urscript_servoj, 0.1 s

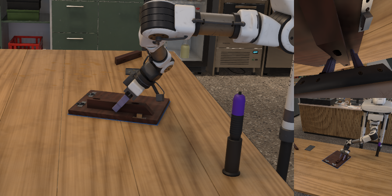R joints -6 97 120 116 141 67 -109, 661 -345 34, 60 -22 -77, 35 94 0, 44. Torso joints 644. Base. Camera 828 1247 591, -16 -94 -31, -99 15 5
servoj([-0.1084, 1.6858, 2.0942, 2.0236, 2.4692, 1.1756, -1.9110])
rq_move(153)
set_torso([0.644])
set_base([0.000, 0.000, 0.0000])

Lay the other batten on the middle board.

servoj([-0.1191, 1.7047, 2.0757, 2.0626, 2.4537, 1.1977, -1.9167])
